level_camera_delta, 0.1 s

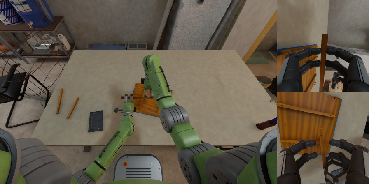R 69 665 425, 0 99 -17, -7 -17 -98, 31, tips 18 -23 130, 18 24 131, -18 24 131, -18 -23 131. L -62 700 430, -1 25 97, 1 -97 26, 8, tips 18 14 129, 18 -11 129, -18 -11 129, -18 13 129. Base. Head 0 56. Camera 1563, 0 83 56, 100 0 0

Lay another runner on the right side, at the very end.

R501498499499493501500t500501500i500499500m500500500r500500500 L510498499508500500492t500495498i500508496m500508496r500492496 B500500500
